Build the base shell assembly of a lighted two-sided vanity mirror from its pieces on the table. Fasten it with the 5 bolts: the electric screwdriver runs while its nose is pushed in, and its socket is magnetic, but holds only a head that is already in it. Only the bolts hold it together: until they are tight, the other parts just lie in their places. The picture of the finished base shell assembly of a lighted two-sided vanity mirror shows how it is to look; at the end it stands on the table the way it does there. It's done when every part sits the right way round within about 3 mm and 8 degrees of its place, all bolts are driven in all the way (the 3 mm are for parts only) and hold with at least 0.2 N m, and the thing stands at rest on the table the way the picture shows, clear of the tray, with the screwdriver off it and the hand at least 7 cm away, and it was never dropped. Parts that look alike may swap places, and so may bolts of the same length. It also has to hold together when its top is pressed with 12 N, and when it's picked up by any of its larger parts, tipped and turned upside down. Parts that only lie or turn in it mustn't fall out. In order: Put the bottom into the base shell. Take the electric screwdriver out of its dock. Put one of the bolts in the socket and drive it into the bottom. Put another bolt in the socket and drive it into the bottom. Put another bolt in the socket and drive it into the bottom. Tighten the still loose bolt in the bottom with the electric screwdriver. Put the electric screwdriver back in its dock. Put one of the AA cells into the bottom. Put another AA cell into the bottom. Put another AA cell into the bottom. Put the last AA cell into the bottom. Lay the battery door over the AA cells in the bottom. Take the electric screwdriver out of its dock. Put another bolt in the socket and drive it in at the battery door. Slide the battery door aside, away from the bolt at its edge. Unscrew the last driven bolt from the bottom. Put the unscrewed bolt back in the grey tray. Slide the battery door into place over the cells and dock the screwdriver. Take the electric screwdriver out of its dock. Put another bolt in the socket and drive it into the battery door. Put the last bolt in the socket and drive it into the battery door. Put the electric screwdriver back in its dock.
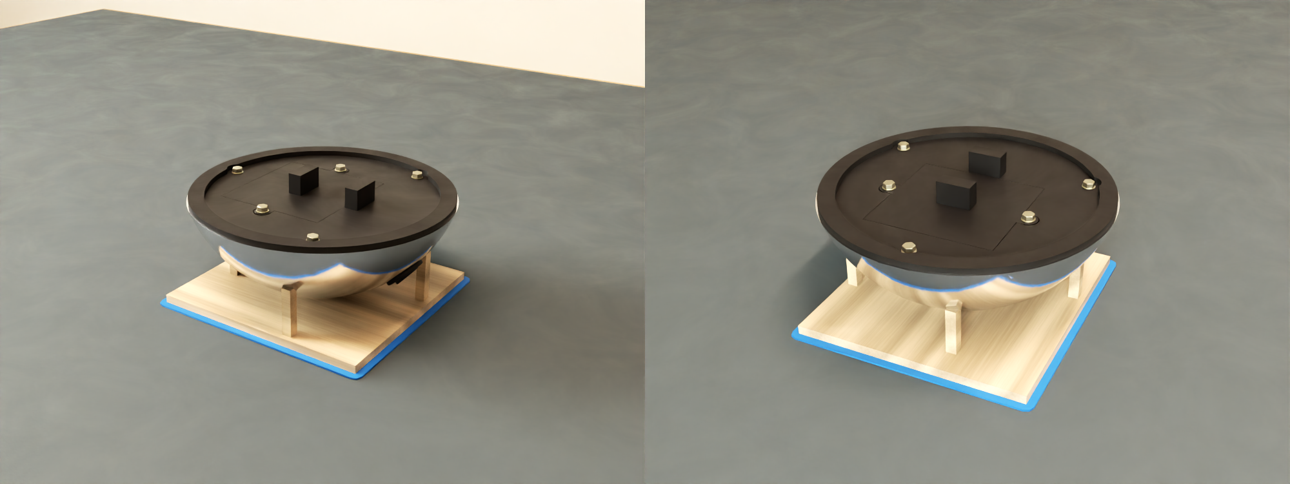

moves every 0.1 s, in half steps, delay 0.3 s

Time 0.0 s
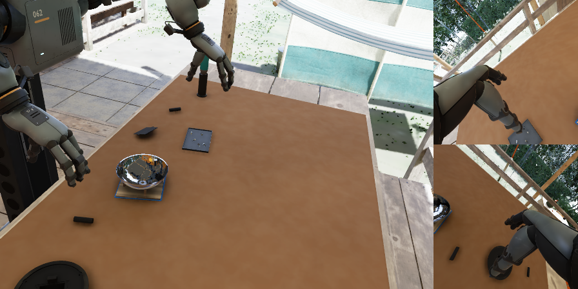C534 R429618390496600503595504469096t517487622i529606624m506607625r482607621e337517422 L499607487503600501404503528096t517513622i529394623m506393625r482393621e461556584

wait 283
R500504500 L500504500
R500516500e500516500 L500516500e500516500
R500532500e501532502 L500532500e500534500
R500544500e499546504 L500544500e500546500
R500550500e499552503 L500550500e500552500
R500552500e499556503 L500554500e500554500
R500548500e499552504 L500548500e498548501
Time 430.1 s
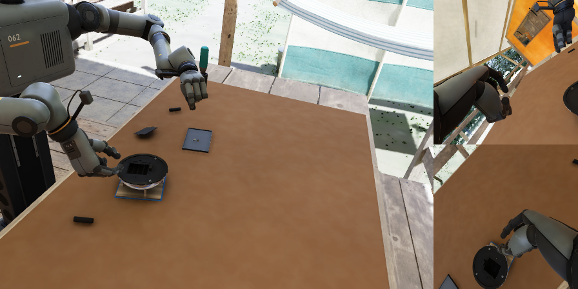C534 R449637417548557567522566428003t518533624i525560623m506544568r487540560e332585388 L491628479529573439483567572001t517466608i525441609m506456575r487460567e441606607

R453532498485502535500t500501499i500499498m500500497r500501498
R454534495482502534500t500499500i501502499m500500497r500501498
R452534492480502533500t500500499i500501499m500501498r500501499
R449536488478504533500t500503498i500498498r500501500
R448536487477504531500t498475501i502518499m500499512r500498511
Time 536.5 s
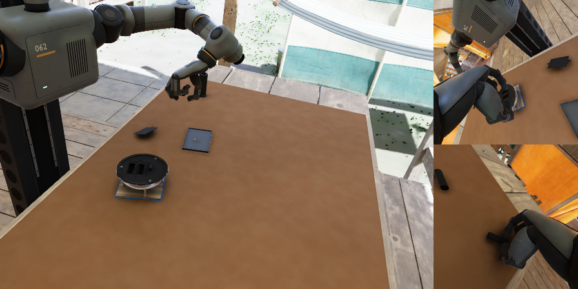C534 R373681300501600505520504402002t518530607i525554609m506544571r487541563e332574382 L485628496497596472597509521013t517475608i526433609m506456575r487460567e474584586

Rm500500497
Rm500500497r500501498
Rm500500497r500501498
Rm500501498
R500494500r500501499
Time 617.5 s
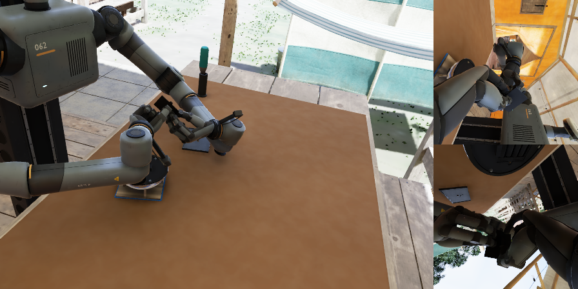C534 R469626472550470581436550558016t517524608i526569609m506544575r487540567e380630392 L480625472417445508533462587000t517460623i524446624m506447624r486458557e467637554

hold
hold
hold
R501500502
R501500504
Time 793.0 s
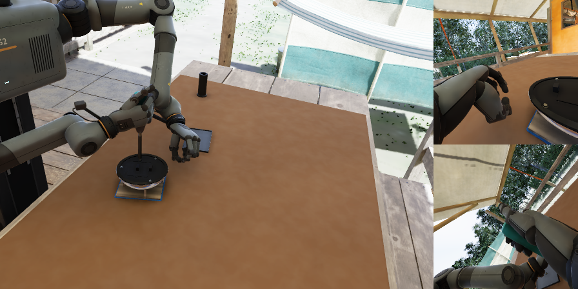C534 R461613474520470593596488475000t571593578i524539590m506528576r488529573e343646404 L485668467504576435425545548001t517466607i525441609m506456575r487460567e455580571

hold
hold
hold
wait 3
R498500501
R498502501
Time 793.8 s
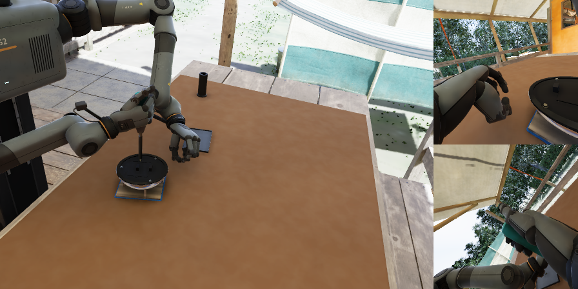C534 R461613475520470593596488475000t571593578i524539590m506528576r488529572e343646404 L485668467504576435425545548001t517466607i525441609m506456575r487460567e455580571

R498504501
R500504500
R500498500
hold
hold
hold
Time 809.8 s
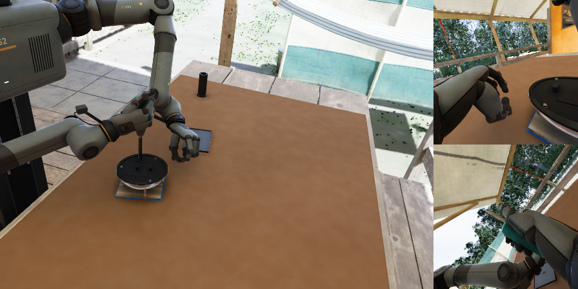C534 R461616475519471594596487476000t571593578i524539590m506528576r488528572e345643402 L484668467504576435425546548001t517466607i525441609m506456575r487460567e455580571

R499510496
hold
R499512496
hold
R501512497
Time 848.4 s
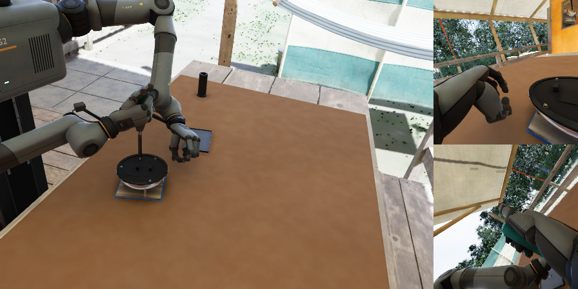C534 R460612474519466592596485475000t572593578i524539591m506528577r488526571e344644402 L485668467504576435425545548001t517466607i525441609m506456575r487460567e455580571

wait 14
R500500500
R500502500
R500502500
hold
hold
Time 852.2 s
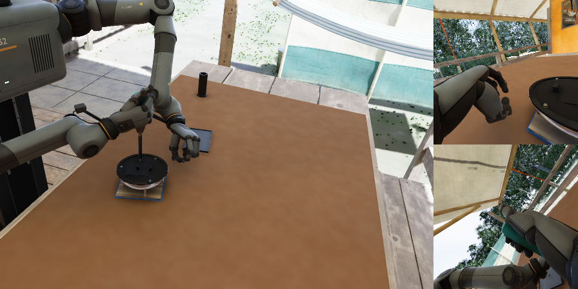C534 R461613474519467592596485475000t572593578i524539591m506528576r488526571e344644402 L484668467504576435425546548001t517466607i525441609m506456575r487460567e455580571

R499500503
R500498506
R501498508
R499500504
R498500501
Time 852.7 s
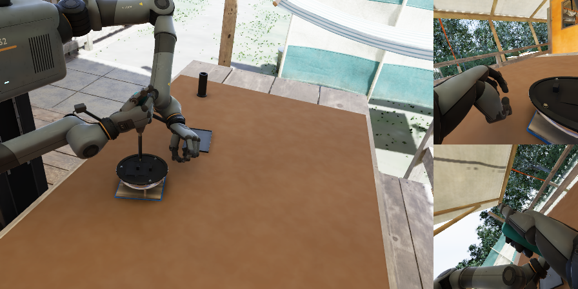C534 R460613475519467592596485475000t572593578i524539591m506528576r488526571e344644402 L485668467504576435425546548001t517466607i525441609m506456575r487460567e455580571

R497498497
R497498497
hold
R499500498
R501500497
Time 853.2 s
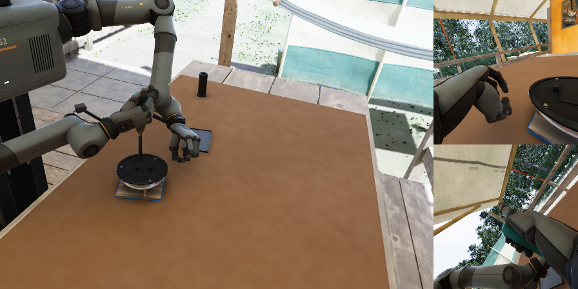C534 R460613475519467592596485475000t572593578i524539591m506528576r488526571e344644403 L485668467504576435425545548001t517466607i525441609m506456575r487460567e455580571

R501500497
R502500499
R503500501
R501500504
R501500504
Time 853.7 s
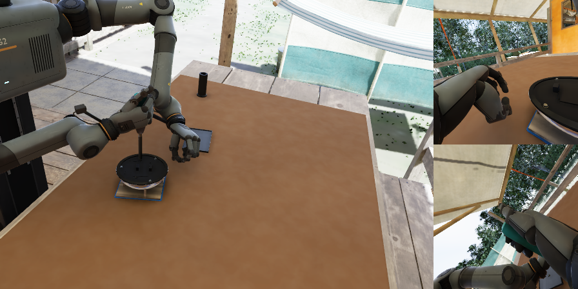C534 R461614474519466592596485475000t572593578i524539591m506528576r488526571e345644402 L485668467504576435425545548001t517466607i525441609m506456575r487460567e455580571

R499500504
hold
R496500501
hold
R497504499m500501492
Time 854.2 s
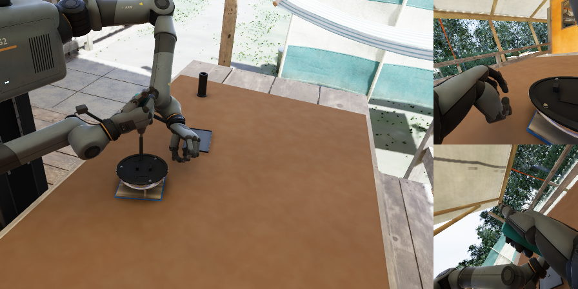C534 R461614475519466592596485475000t572593578i524539591m506528576r488526571e345644402 L485668467504576435425545548001t517466607i525441609m506456575r487460567e455580571

hold
R499502498
hold
hold
hold
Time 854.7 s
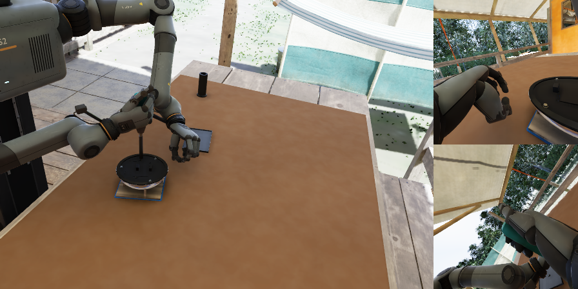C534 R460614475519467593596484475000t572593578i524539590m506528576r488526571e345643402 L484668467504576435425546548001t517466607i525441609m506456575r487460567e455580571

hold
hold
R499504498
R499502498500500500500
R500500500
R500502500
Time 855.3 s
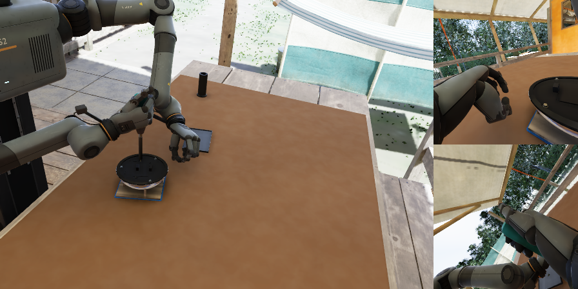C534 R461615475519467592596485475000t572593578i524539590m506527576r488526571e345644402 L484668467504576435425546548001t517466607i525441609m506456575r487460567e455580571

R500504500
R500498500
hold
hold
hold
hold
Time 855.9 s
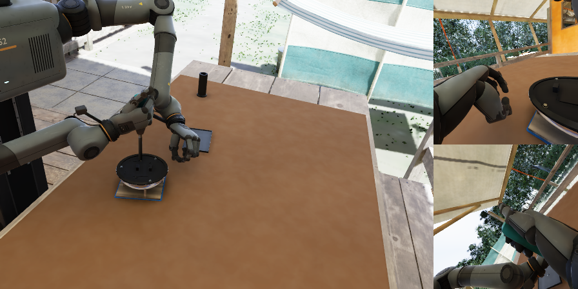C534 R461615475519467593596485475000t572593578i524539590m506527576r488526571e345643402 L484668467504576435425546548001t517466607i525441609m506456575r487460567e455580571

hold
hold
hold
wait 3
R498502501
R498506501
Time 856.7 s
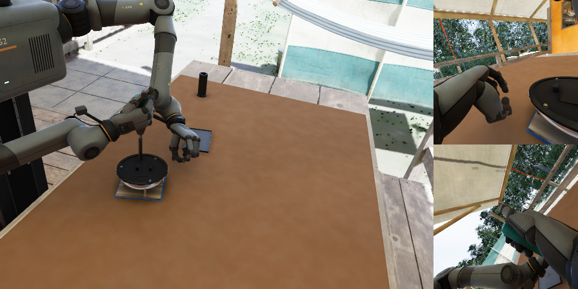C534 R461615475519467592596485475000t572593578i524539590m506527576r488526571e345643402 L485668467504576435425545548001t517466607i525441609m506456575r487460567e455580571

R500512500
R501514502
R502512499
hold
R502512499
hold
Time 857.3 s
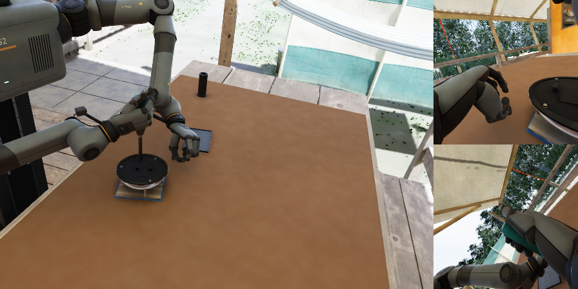C534 R460616475519467593596484475000t572593578i524539590m506527576r488526570e345643401 L484668467504576435425546548001t517466607i525441609m506456575r487460567e455580571

hold
hold
R501512497
hold
R502512499
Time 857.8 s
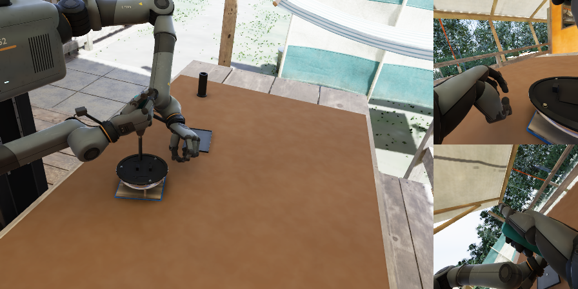C534 R460616475519468593596484475000t572593578i524539590m506527576r488526571e345643401 L484668467504576435425546548001t517466607i525441609m506456575r487460567e455580571

hold
hold
R499512498
hold
R502512499
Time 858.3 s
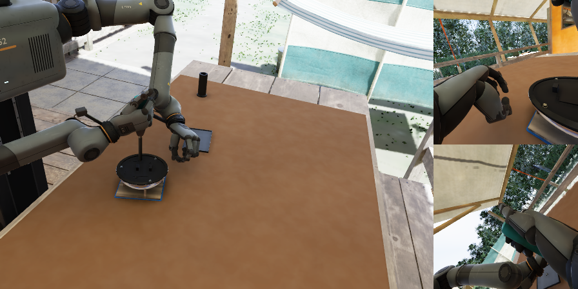C534 R460616475519468593596484475000t572593578i524539590m506527576r488526571e345643401 L484668467504576435425546548001t517466607i525441609m506456575r487460567e455580571

Rr500501493
R501512497
R501512497
hold
hold
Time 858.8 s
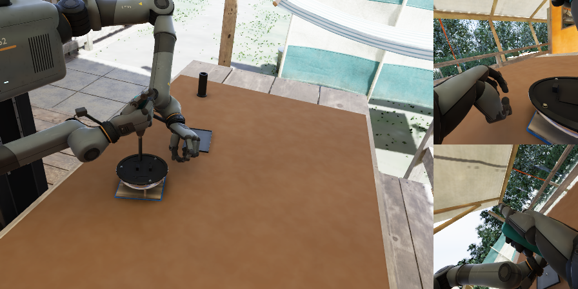C534 R460616475518468593596484475000t572593578i524539590m506527576r488526570e345643401 L484668467504576435425546548001t517466607i525441609m506456575r487460567e455580571

R501514497
hold
R501512497
hold
R501512497
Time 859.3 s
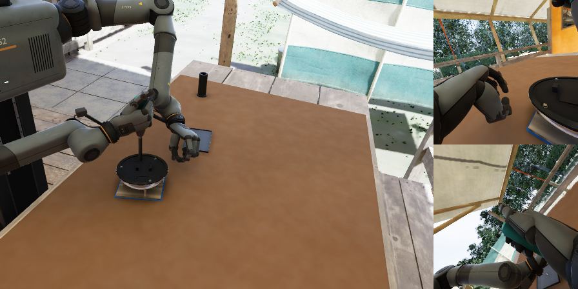C534 R460616475518468593596484475000t572593578i524539590m506527576r488526570e345643401 L484668467504576435425546548001t517466607i525441609m506456575r487460567e455580571

hold
hold
hold
R502512499
hold
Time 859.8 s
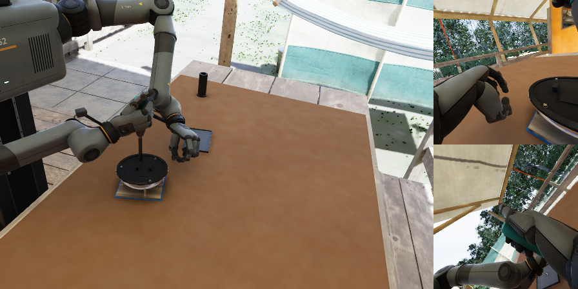C534 R460617475518468593596484475000t572593578i524539590m506527576r488526570e345643401 L484668467504576435425546548001t517466607i525441609m506456575r487460567e455580571

R501512497
hold
R501514497r500502493
Rm500501492
R501512497
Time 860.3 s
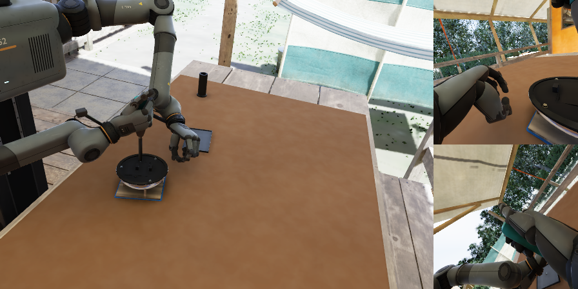C534 R460617476518468593596484476000t572593578i524539590m506527575r488526570e346642400 L484668467504576435425546548001t517466607i525441609m506456575r487460567e455580571

hold
hold
hold
hold
hold
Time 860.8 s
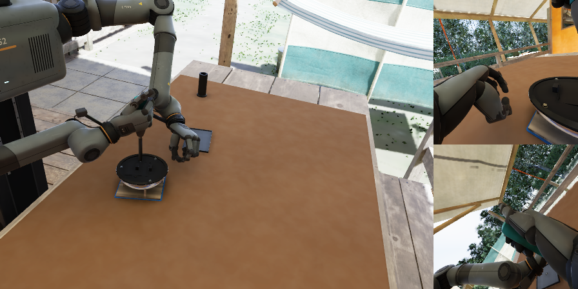C534 R460617476518468593596484476000t572593578i524539590m506527576r488526570e346642401 L484668467504576435425546548001t517466607i525441609m506456575r487460567e455580571

hold
R501514497
hold
R501512497
hold
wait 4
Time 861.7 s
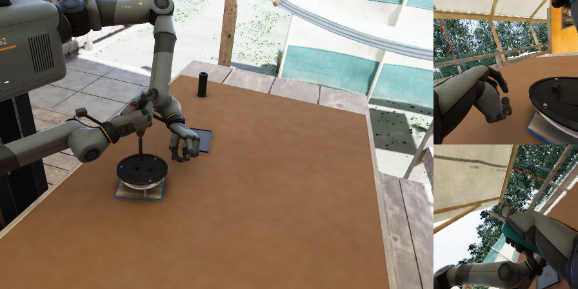C534 R460617476518468593596484476000t572593578i524539590m506527576r488526570e346642401 L484668467504576435425546548001t517466607i525441609m506456575r487460567e455580571

hold
Re496506506
hold
hold
hold
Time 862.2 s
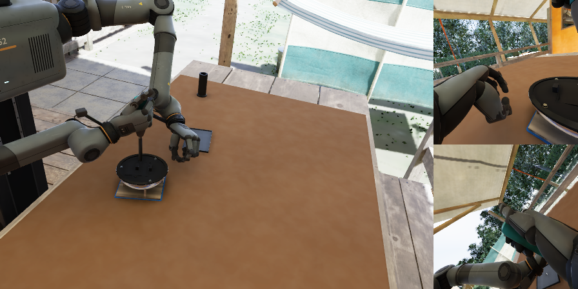C534 R460617476518468593596484476000t572593578i524539590m506527576r488526570e346642401 L484668467504576435425546548001t517466607i525441609m506456575r487460567e455580571

hold
R501510497
R501504497
R501500497
R501498497
R499494498
R499492498
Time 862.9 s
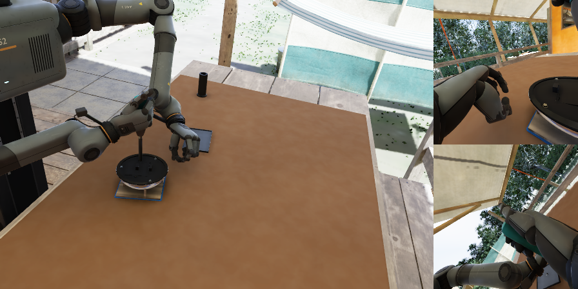C534 R460616475518467593596484475000t572593578i524539590m506527576r488526570e345643402 L484668467504576435425546548001t517466607i525441609m506456575r487460567e455580571

R499486498
R497480499
R496486501
hold
R500498500
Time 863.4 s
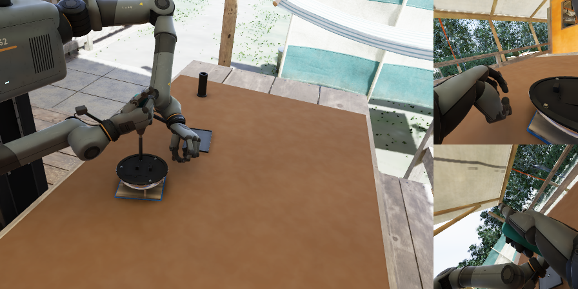C534 R461614475519466592596485475000t572593578i524539590m506527576r488526570e345644402 L485668467504576435425545548001t517466607i525441609m506456575r487460567e455580571

hold
hold
hold
hold
hold
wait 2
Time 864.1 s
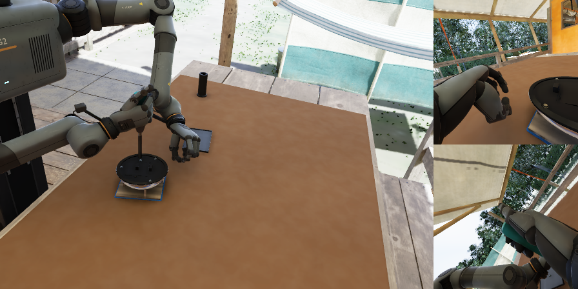C534 R460613475519466592596485475000t572593578i524539590m506527576r488526570e344644403 L485668467504576435425545548001t517466607i525441609m506456575r487460567e455580571

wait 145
R500500500
R500502500
R500504500
R500504500
hold
hold
hold
hold
